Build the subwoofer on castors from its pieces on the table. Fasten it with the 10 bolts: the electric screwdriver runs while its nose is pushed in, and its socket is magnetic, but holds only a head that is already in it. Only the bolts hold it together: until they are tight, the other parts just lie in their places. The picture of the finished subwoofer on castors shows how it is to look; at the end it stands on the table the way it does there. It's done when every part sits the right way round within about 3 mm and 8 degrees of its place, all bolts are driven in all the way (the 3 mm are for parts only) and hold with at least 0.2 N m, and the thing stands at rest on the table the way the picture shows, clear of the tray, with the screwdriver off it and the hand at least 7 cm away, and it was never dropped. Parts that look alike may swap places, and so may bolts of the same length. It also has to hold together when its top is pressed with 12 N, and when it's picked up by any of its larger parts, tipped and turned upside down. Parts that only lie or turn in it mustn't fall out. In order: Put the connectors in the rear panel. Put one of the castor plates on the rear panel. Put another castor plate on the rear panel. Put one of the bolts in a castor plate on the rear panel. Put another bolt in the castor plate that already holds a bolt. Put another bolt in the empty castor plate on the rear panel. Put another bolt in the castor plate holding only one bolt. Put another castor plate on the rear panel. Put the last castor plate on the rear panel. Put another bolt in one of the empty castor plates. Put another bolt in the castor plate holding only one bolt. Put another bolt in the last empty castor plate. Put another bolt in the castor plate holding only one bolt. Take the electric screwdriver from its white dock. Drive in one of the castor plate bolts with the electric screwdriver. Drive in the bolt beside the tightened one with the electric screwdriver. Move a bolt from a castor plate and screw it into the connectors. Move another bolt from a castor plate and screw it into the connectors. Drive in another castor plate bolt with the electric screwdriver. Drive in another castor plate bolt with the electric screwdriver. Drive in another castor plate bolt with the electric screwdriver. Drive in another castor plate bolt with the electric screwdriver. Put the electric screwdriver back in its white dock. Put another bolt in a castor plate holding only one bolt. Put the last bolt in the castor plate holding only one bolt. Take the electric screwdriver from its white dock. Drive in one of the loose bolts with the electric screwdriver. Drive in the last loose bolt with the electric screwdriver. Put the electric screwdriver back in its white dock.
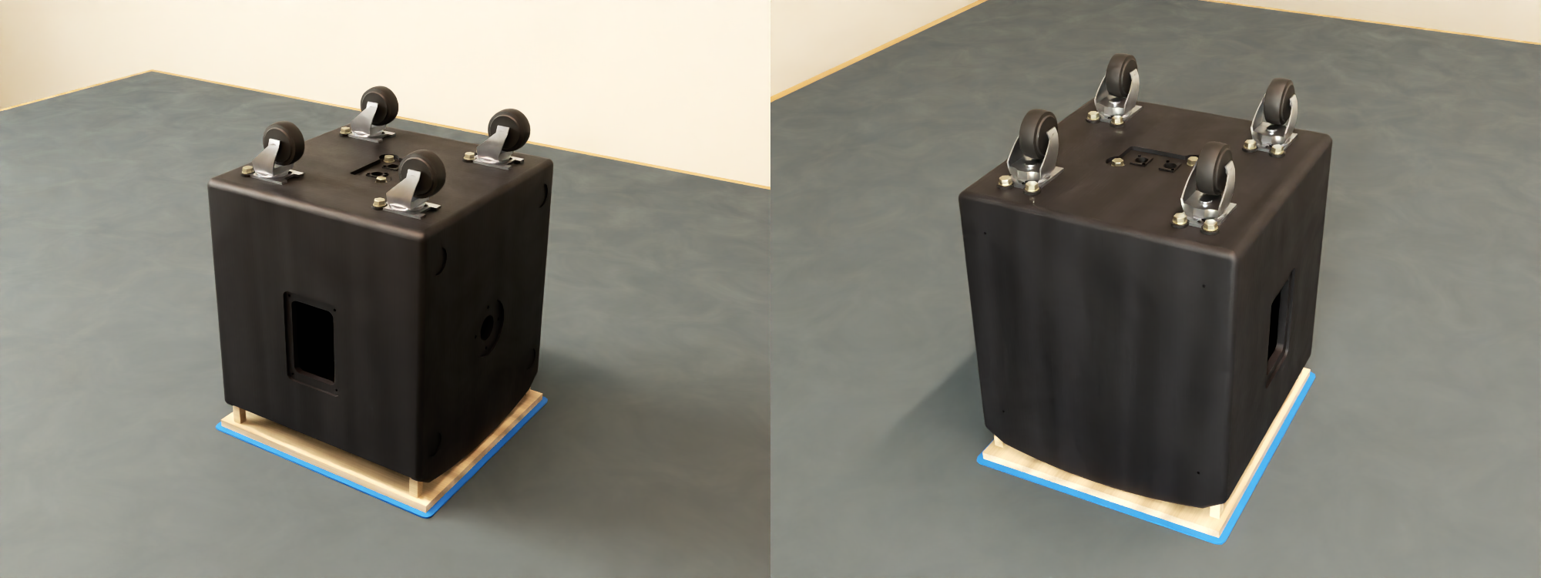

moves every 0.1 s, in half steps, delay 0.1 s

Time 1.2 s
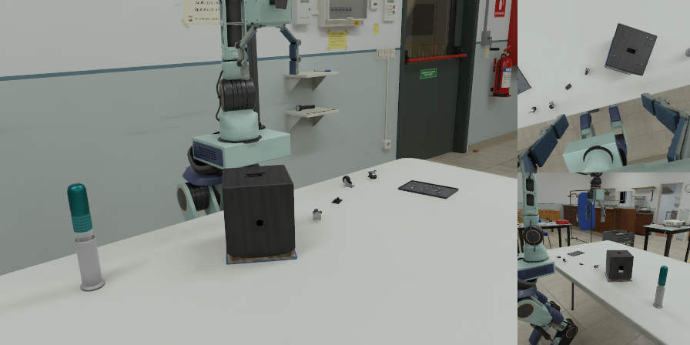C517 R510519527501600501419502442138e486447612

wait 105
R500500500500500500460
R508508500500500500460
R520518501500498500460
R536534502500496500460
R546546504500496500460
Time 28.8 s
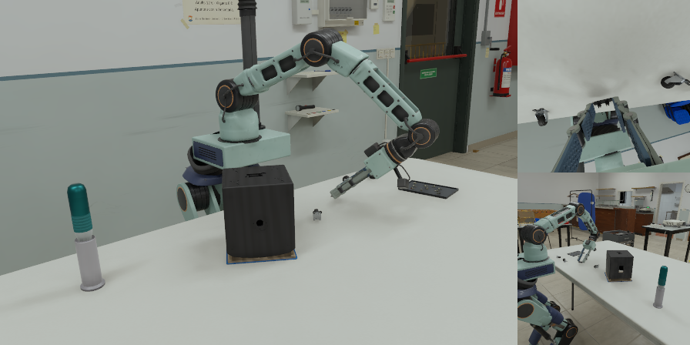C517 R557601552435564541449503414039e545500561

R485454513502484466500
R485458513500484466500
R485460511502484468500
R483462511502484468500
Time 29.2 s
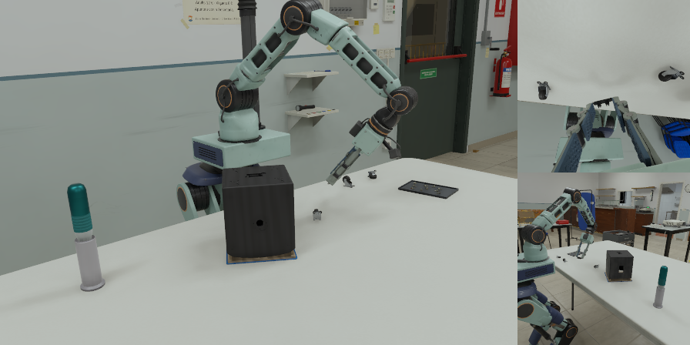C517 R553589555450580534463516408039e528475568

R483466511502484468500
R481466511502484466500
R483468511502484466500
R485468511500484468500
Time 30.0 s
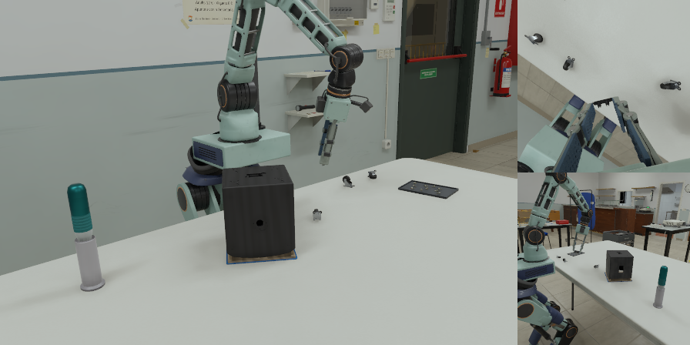C517 R547576560485595528497528404039e502454585

R498508494502484468500
R503522490502484468500
R505528490500484466500
R507530488500484466500
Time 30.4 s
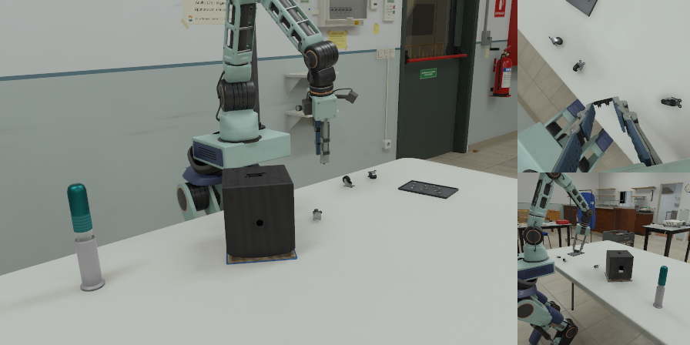C517 R546577559506596529515528405039e495452589

R507530486500482466500
R507530486500482466500
R505534488500484466500
R507536488500484466500
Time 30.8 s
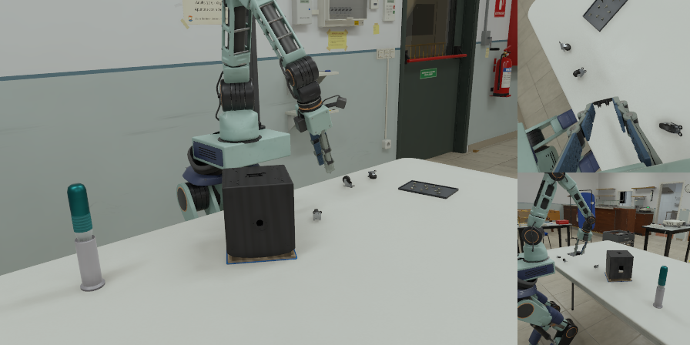C517 R549584556529590532536521409039e489455579

R509536488500484466500
R509538486500484466500
R509540484500484466500
R509544484500486468500
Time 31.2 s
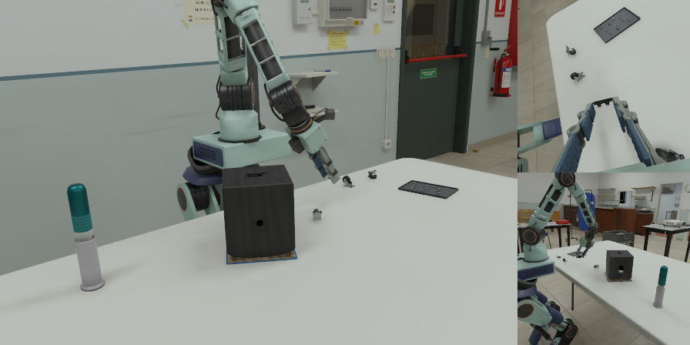C517 R551592553546580538551511415039e480465562

R509546486501488472500
R508540492499492482500
R504530496500496492500
R502518500
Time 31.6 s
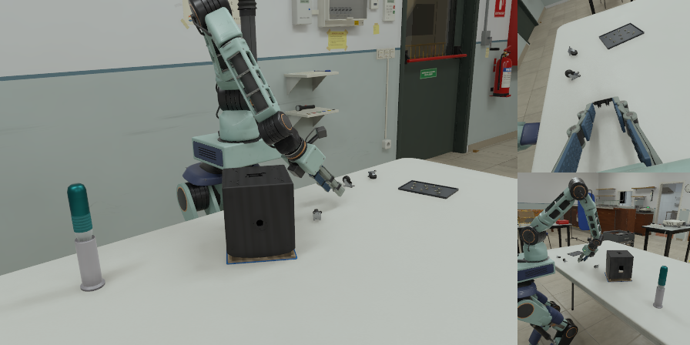C517 R553600551556571543559502419039e473476551

hold
hold
hold
hold
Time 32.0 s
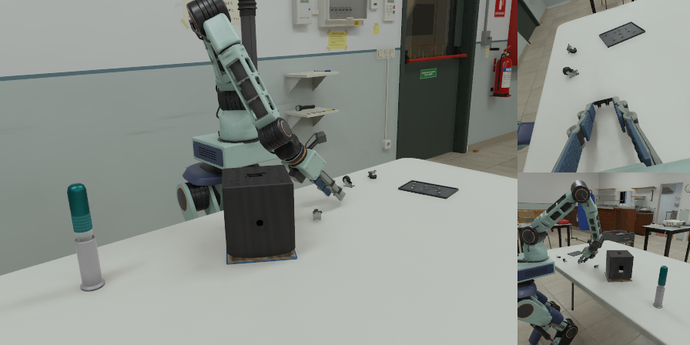C517 R553603551556571543559501419039e473478549

hold
R500502500
R500506500
R498508500
R498508500
R500508498
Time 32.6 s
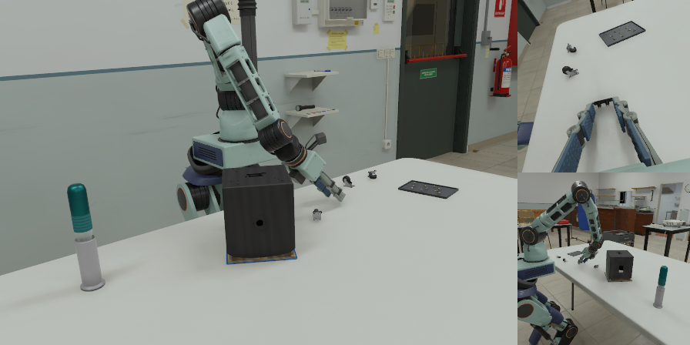C517 R553604551556571543559502419039e473479548

R502506498
R500504500
R500504502
R500504500
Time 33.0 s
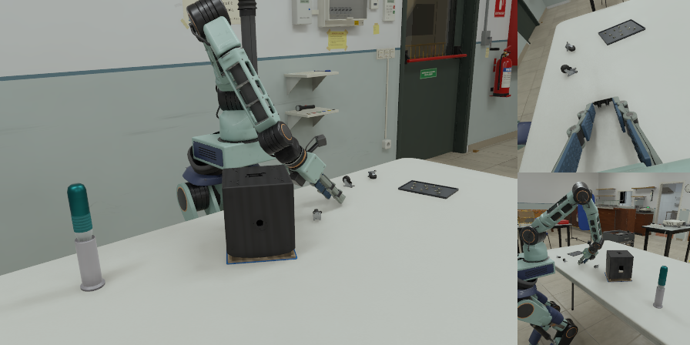C517 R553605551556571543559502419039e473480547

R500504500
hold
R500502500
R500504500
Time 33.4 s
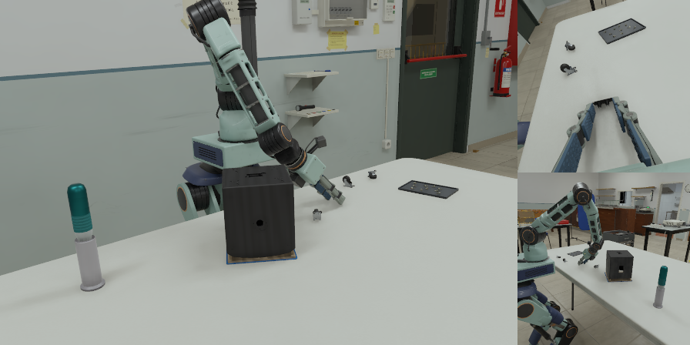C517 R553606551556571543559502419039e473481547

R500504500
R500500500
hold
hold
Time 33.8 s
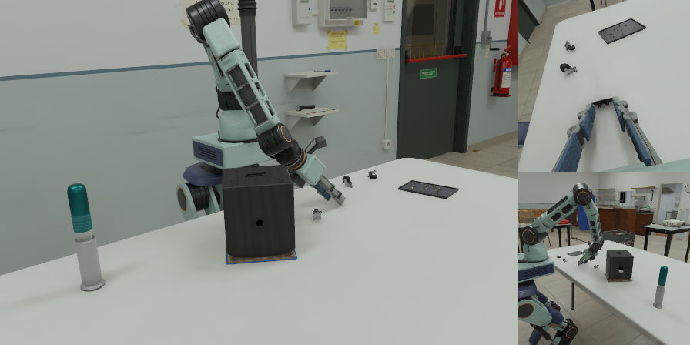C517 R553606551557571543559501419039e472481546

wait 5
R500500500500500500514
R500500500500500500512
hold
hold
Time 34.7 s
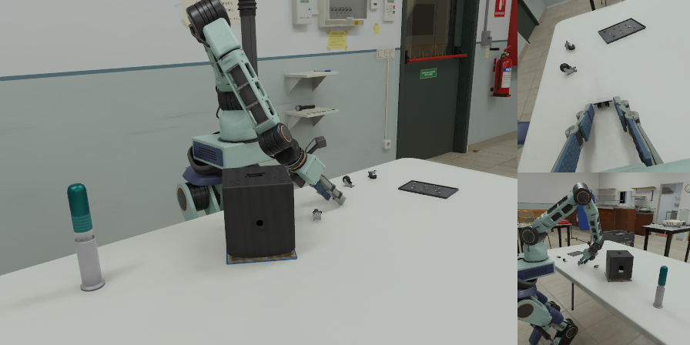C517 R553606551556571543559502419051e473481546

hold
hold
hold
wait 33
R494490496
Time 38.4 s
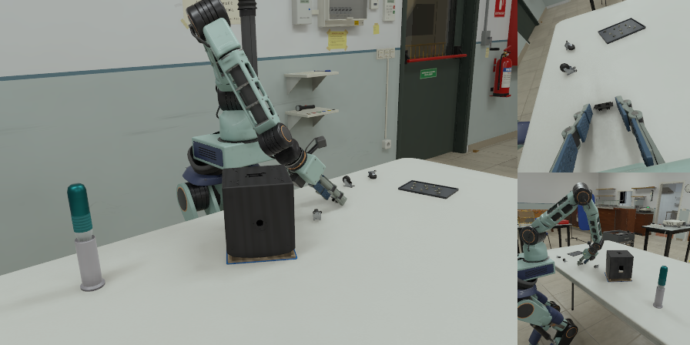C517 R553606551556571543559502419051e473481546

R488476493
R483460489496500504500
R484452491494500508500
R492458494489500517500
